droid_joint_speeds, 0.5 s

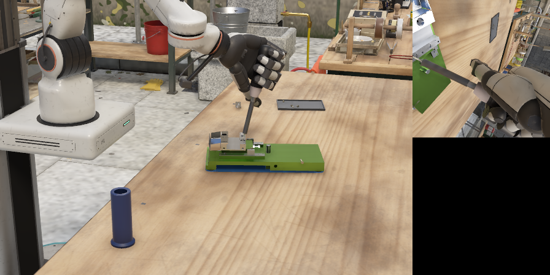R joints 20 7 122 -81 -57 -7, 673 -36 955, 89 -5 -44, -4 98 -20, 0, tips 94 135 112, 31 52 95, 8 51 80, -17 50 77, -40 59 89. Torso joints 412. Base. Camera 948 -1615 1415, -27 90 -34, 96 29 0

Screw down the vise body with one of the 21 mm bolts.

[-0.01, 0.01, 0.01, 0.01, 0.01, -0.02, 1.00, 0.000, 0.000, 0.000, 0.000, 0.000, 0.000, 0.000, 0.000, 0.000, 0.000, 0.000, 0.000, 0.000, 0.000, 0.000, 0.000, 0.000, 0.000, 0.000]
